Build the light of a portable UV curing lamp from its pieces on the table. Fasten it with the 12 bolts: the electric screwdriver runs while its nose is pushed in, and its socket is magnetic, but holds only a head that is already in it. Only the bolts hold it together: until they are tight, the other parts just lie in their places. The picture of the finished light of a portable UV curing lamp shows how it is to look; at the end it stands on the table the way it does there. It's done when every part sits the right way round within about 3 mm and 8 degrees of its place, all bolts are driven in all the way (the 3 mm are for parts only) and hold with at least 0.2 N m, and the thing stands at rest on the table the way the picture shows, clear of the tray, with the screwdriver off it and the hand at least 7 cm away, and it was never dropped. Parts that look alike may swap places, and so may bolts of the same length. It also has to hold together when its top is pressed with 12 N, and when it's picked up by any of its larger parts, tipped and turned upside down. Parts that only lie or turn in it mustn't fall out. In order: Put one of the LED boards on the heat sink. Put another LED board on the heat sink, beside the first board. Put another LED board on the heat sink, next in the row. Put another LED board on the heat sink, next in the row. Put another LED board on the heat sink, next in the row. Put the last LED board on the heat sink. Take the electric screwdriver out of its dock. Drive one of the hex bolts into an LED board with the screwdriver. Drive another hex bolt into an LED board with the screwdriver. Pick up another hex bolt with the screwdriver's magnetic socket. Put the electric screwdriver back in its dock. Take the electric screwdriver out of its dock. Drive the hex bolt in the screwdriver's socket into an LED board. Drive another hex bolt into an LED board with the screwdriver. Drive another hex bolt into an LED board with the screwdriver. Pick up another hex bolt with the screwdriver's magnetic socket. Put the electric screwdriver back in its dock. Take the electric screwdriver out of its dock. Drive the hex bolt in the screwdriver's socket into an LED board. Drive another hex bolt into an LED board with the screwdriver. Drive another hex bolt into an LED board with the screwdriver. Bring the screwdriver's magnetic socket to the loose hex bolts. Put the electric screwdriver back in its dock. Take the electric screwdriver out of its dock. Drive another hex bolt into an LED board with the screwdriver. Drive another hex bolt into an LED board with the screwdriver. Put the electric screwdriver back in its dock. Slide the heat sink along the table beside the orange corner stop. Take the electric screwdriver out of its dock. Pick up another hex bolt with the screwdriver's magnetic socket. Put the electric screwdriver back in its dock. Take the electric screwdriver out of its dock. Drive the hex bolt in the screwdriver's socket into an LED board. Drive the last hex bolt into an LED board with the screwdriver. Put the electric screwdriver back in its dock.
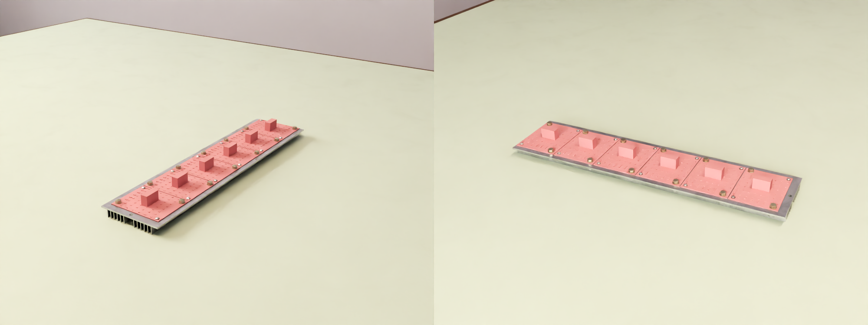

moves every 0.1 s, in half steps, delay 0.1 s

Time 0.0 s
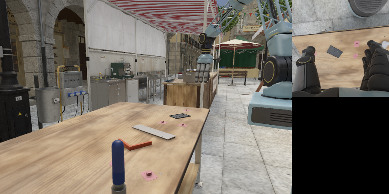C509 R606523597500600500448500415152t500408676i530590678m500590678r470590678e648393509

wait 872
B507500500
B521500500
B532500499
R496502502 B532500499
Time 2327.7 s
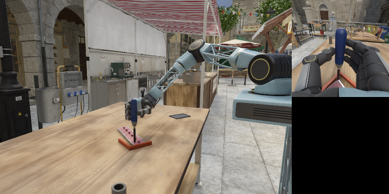C509 R486557487472502404404500528025t500474675i530522678m500522678r470522678e587477574

hold
hold
hold
hold
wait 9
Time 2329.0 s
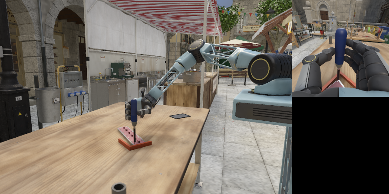C509 R486557487472502404404500528025t500474675i530522678m500522678r470522678e587477574

hold
hold
hold
hold
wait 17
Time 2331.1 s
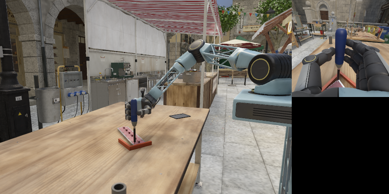C509 R486557487472502404404500528025t500474675i530522678m500522678r470522678e587477574

hold
hold
hold
hold
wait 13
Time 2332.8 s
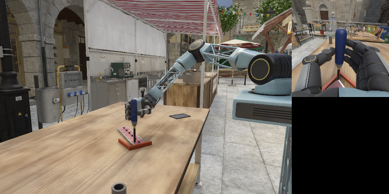C509 R486557487472502404404500528025t500474675i530522678m500522678r470522678e587477574

hold
hold
hold
hold
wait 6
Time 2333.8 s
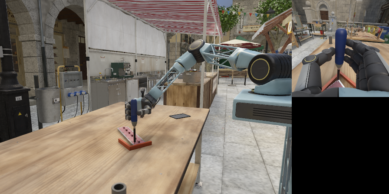C509 R486557487472502404404500528025t500474675i530522678m500522678r470522678e587477574

hold
hold
hold
hold
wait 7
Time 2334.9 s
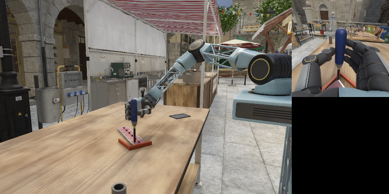C509 R486557487472502404404500528025t500474675i530522678m500522678r470522678e587477574

hold
hold
hold
hold
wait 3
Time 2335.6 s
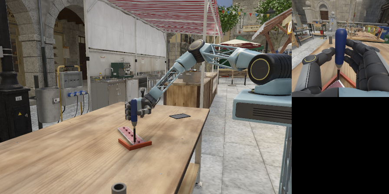C509 R486557487472502404404500528025t500474675i530522678m500522678r470522678e587477574

hold
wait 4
Rt500525491
hold
hold
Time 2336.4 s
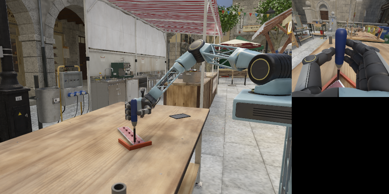C509 R486557487472502404404500528025t500474675i530522678m500522678r470522678e587477574

Rt500525490i500486495
hold
hold
hold
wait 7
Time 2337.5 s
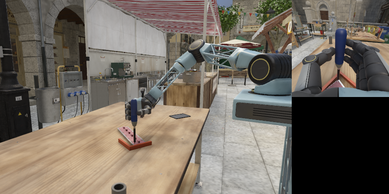C509 R486557487472502404404500528025t500474676i530522678m500522678r470522678e587477574

hold
hold
hold
hold
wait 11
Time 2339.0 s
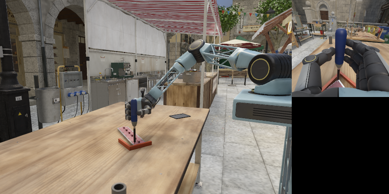C509 R486557487472502404404500528025t500474676i530522678m500522678r470522678e587477574

hold
hold
hold
hold
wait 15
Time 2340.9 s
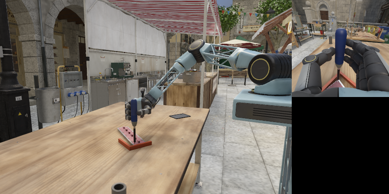C509 R486557487472502404404500528025t500474676i530522678m500522678r470522678e587477574

hold
hold
hold
hold
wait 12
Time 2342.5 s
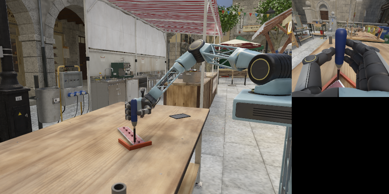C509 R486557487472502404404500528025t500474676i530522678m500522678r470522678e587477574

hold
hold
hold
hold
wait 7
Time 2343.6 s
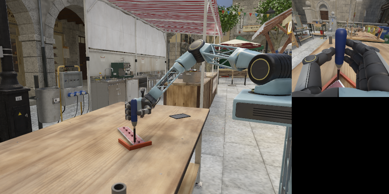C509 R486557487472502404404500528025t500474676i530522678m500522678r470522678e587477574

hold
hold
hold
hold
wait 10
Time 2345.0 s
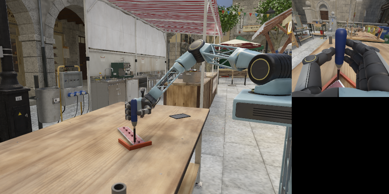C509 R486557487472502404404500528025t500474676i530522678m500522678r470522678e587477574

hold
hold
hold
hold
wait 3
